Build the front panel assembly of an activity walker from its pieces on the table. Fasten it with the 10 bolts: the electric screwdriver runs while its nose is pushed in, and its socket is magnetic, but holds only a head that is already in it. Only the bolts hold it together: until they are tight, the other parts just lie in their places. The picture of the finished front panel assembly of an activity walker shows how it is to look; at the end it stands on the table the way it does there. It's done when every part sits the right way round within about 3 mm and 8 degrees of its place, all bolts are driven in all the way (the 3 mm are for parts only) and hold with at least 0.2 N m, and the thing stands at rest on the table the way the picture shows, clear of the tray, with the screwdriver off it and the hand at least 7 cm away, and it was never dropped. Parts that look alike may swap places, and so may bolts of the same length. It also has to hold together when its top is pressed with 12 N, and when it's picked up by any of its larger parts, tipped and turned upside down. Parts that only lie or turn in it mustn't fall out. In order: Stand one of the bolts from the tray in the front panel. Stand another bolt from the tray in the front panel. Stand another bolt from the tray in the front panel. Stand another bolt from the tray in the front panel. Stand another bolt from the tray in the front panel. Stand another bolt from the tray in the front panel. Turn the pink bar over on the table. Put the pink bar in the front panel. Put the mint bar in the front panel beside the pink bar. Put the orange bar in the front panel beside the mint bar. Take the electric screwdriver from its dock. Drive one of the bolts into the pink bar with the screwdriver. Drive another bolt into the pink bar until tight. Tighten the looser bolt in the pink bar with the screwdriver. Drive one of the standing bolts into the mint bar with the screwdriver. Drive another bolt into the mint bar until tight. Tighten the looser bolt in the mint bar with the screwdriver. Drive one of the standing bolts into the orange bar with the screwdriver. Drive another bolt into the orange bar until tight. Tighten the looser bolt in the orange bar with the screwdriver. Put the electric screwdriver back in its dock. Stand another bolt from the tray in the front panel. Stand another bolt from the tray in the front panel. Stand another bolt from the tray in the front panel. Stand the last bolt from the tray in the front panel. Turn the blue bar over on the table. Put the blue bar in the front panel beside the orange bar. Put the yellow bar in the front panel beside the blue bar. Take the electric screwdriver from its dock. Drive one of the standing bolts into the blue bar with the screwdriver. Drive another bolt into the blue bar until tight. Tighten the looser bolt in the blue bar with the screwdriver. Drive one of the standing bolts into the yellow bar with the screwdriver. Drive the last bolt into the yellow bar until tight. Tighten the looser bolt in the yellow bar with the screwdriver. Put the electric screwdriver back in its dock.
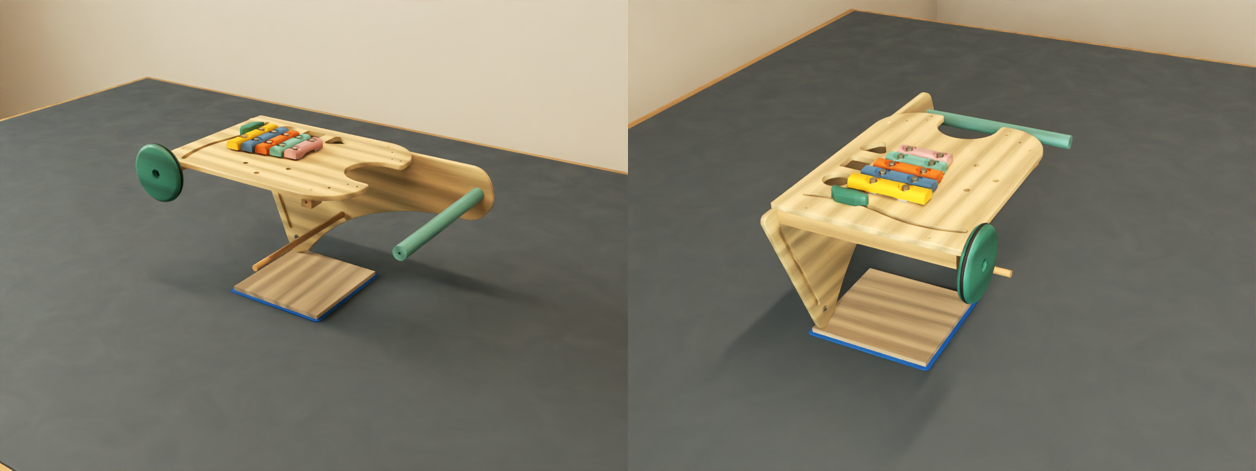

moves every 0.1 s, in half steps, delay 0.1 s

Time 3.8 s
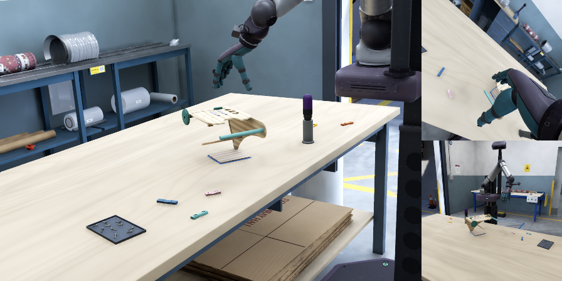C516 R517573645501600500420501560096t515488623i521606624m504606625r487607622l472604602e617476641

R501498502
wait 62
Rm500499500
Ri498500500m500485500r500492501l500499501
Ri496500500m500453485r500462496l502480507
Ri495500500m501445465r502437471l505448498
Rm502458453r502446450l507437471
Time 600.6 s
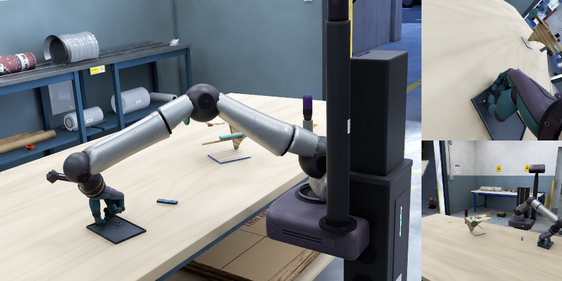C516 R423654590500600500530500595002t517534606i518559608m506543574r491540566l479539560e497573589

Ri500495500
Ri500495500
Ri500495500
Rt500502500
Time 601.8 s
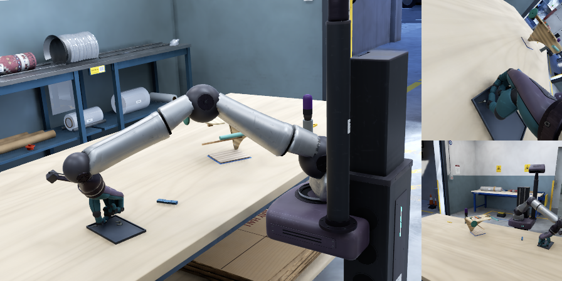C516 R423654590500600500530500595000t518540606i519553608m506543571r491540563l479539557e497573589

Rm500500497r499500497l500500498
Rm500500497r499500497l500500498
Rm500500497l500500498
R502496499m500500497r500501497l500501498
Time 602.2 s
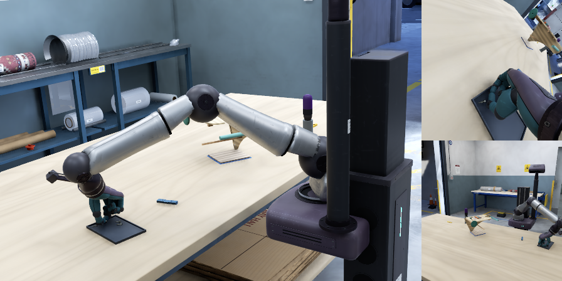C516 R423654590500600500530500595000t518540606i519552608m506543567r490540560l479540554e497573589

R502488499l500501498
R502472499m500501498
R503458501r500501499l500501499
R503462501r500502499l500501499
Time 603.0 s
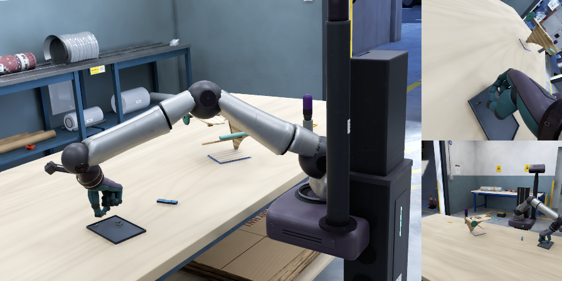C516 R423648590500600500530500595000t518540606i519552608m506545563r490542556l478542551e498571589

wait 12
R507488507
R513466520
R522440541t502516489
R534420562
R542410578
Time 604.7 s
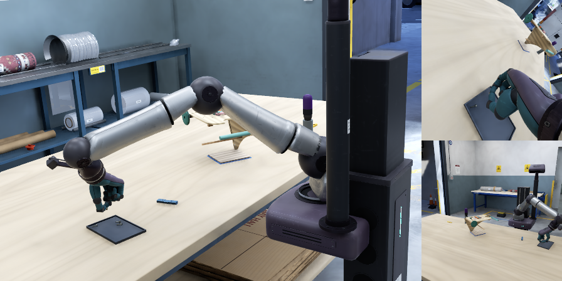C516 R425644593500600500530500595000t518540606i519552608m506545563r490542556l478542551e501567590

R546406587
R546406592e557440546
R549410592
R549410592
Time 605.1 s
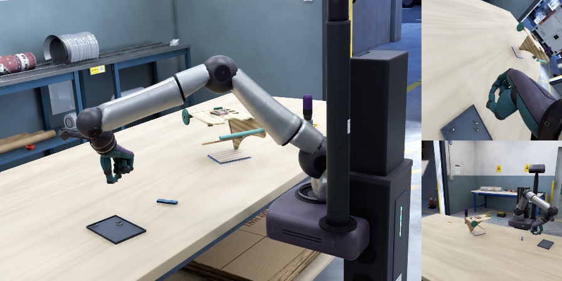C516 R433626609500600499530501595000t518540606i519553608m506545563r490542556l478542551e513553600

R549410590
R549412592
R553422595
R556432600
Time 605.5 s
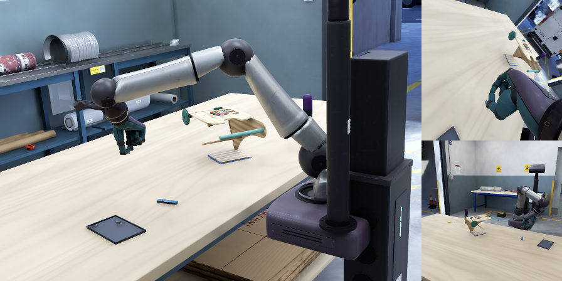C516 R441611625500600499530501595000t518540606i519553608m506545563r490542556l478542551e524544605

R562446605
R564458611501498497500
R566474615498496494500e550480532
R564486618498490489500
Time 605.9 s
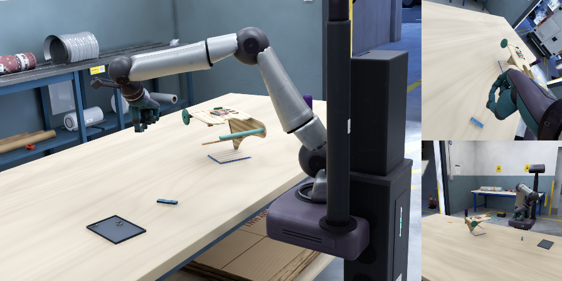C516 R451603643501600499529501596000t518540606i519553608m506545563r490542556l478542551e534539609

R564494623497486485500
R561498625498482482500
R560498623497480481500
R560496623497480481500
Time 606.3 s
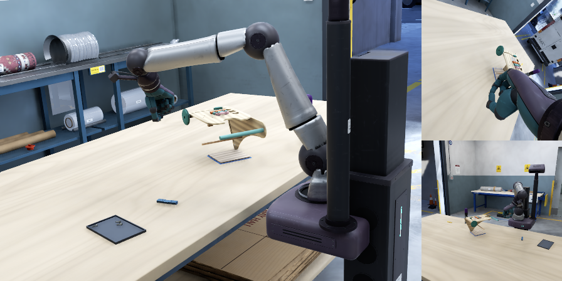C516 R462602664510599497521501598000t518540606i519553608m506545563r490542556l478542551e539538614

R562498620497480481500
R562498620498480479500
R562498620500480481500
R562500622500480481500e509512547
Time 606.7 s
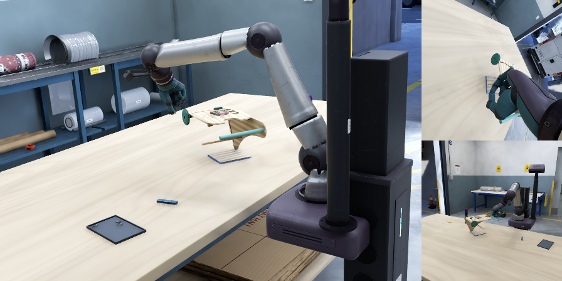C516 R472601685522597497509501600000t518540606i519553608m506545563r490542556l478542551e541539620

R563506621501480480500
R564512623501478480500
R564516623501480480500
R563516621501480480500
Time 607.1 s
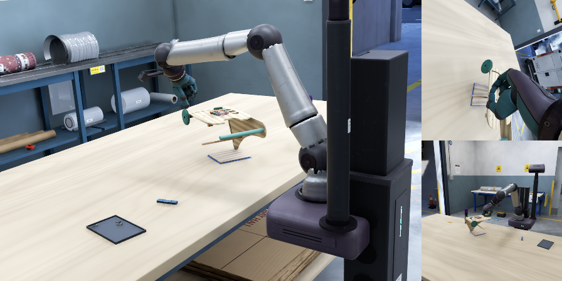C516 R483603706534594500497501600000t518540606i519553608m506545563r490542556l478542551e542542629

R560516616504480481500
R557516608505480482500
R554514596503482483500
R546516577503486486500
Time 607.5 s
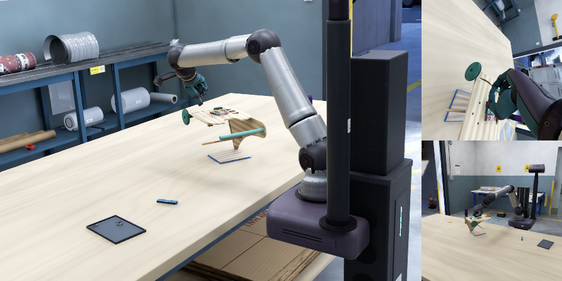C516 R492605724543590505486501599000t518540606i519552608m506545563r490542556l478542551e542545635

R534520555503490491500e506518532
R523520535
R512516518
R506508508502498499500
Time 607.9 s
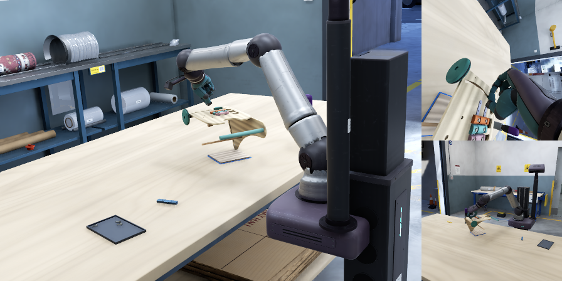C516 R499609736549587509480501598000t518540606i519552608m506545563r490542556l478542551e543549640

hold
hold
hold
hold
hold
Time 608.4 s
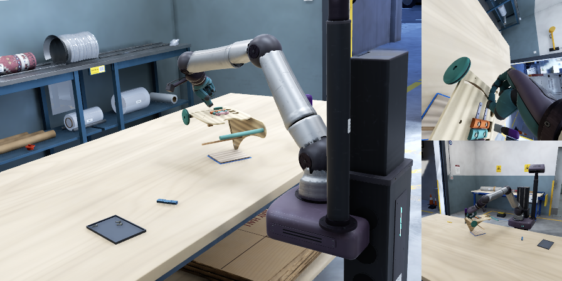C516 R499610737549587510479501598000t518540606i519552608m506545563r490542556l478542551e543549641

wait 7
R502502499
R502506496
R502510496
R502512496498500501500
R501510497
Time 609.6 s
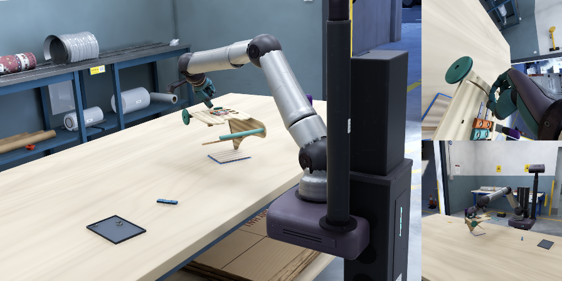C516 R500611737549587510479501598000t518540606i519552608m506545563r490542556l478542551e543549641

hold
hold
R502500499
Rt501516489
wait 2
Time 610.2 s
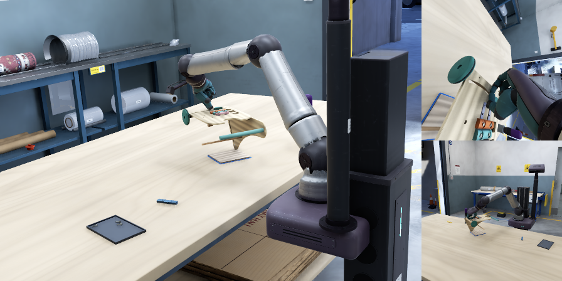C516 R499612737549587509479501598000t518540606i519553608m506545563r490542556l478542551e543549641

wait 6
R502500499
hold
hold
hold
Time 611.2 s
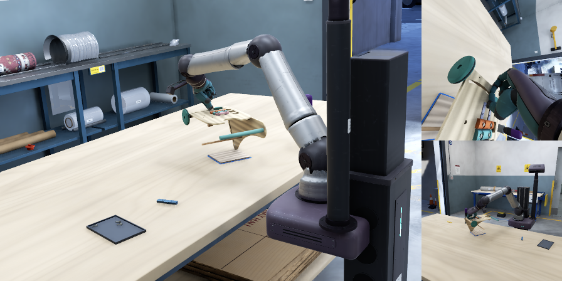C516 R499612737549587509479501598000t517540606i519553608m506545563r490542556l478542551e543549641

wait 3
Rt501512492i502488492
Rt500504498i501496498
Rt500499500i500501500
Rt500497500i499503500
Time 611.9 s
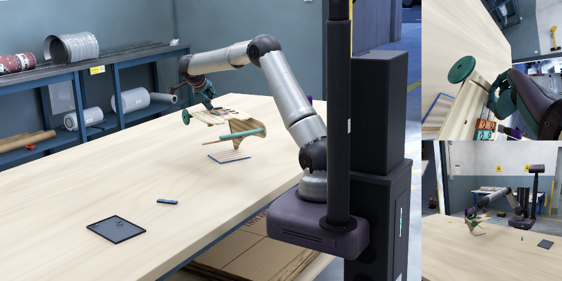C516 R500612737549587509479501598000t517540606i520552608m506545563r490542556l478542551e543549641

hold
Rt500498500i499503500m500499502r500499501l500499501
Rm500499506r500497503l500500503
Rm500498507r500498506l500499503
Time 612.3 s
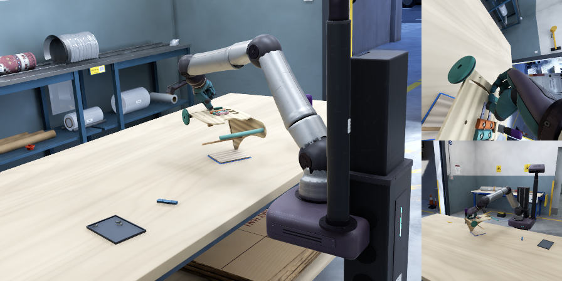C516 R499613737549587509479501598000t517537606i519555608m506545563r490542556l478542551e543549641

Rt500497500i499504500m500500504l501497504
Rm500500502r500500503l501498505
Ri500502500m500500502r500500502l500500503
Rm500500502r500500502l500501503
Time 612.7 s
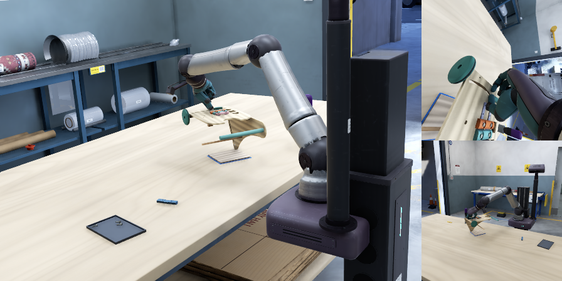C516 R499613737549587509479501598002t517535606i518560608m506544569r490540562l479539557e543549641

Rm500500502r500500502l500500502
R502492499m500500502r500500502
R503484498499500503500m500500502r500500502
R508480497497500514500m500500502
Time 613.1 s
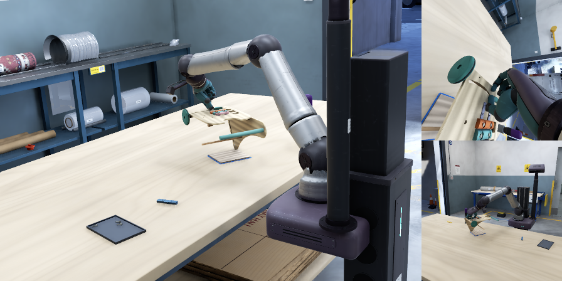C516 R499612737549587509479501598002t517534606i518559608m507543572r490540565l478539559e543549641

R514480500494500528500m500500502
R519482500492500539500
R519484500491500542500
R519484500490500543500
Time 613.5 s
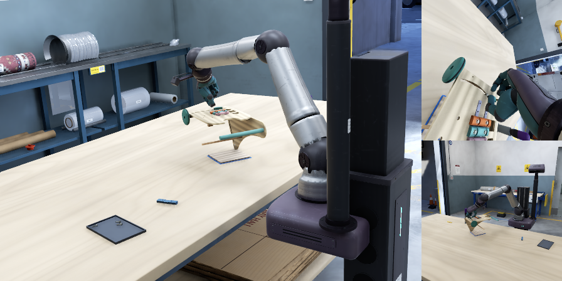C516 R501609737534594506479501598002t517534606i518559608m507543574r490540566l478539559e548546640

R519484500490500543500
R520484501491500542500
R517486501492500539500
R512490500494500528500
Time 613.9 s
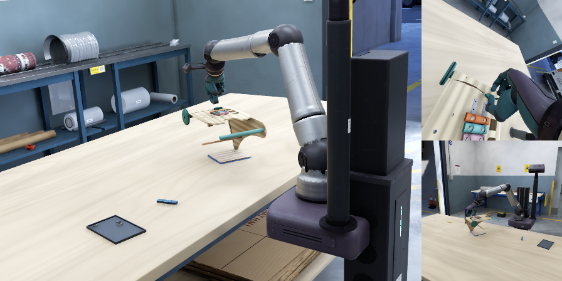C516 R503607737510599501479501598002t517534606i518559608m507543574r490540566l478539559e558543639

R506492498497500517500
hold
hold
R502500499
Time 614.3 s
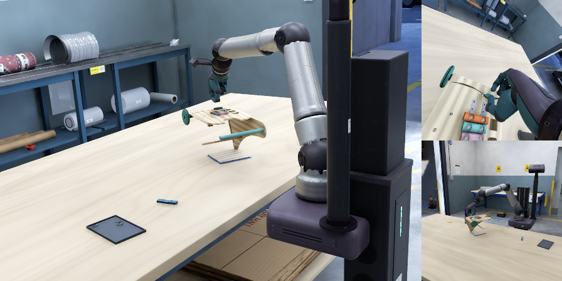C516 R503606737500600499478501598002t517534606i518559608m507543574r490540566l478539559e563542638

hold
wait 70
R497492488500498500500
R485482469501490502500
R470474440501480502500
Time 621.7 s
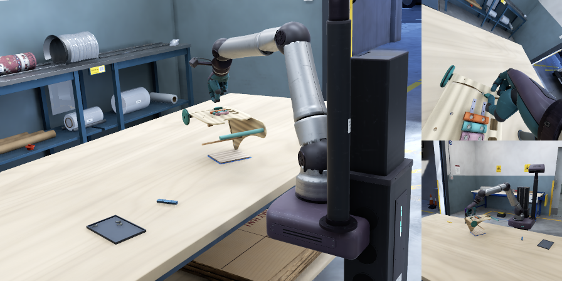C516 R503606736500600499478501598002t517534606i518559608m507543574r490540566l478539559e563541638

R457476413500468500500
R448480393500458500500
R446484385498452501500
R446484382498450501500e531478456
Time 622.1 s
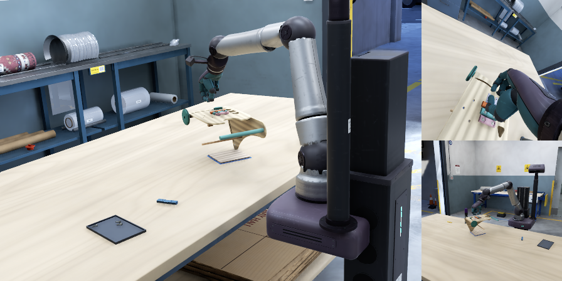C516 R495602721500600499459501591002t517534606i518559608m507543574r490540566l478539559e565537631

R445486380498450501500
R443488382500450500500
R443488382500452500500
R442486383500452500500
